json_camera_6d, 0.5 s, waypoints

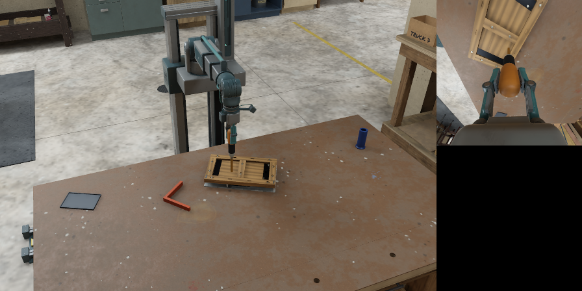R 54 -32 1764, 2 83 56, 34 52 -78, 34. Base. Camera 1209, -2 -83 -56
{"arm": {"position": [0.054, -0.032, 1.764], "rotation": [0.939, -0.205, 0.277, 0.344, 0.517, -0.784], "gripper": 0.034}, "base": [0.000, 0.000, 0.000]}

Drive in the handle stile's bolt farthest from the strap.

{"arm": {"position": [-0.031, -0.020, 1.750], "rotation": [0.939, -0.196, 0.283, 0.344, 0.519, -0.782], "gripper": 0.000}, "base": [0.000, 0.000, 0.000]}
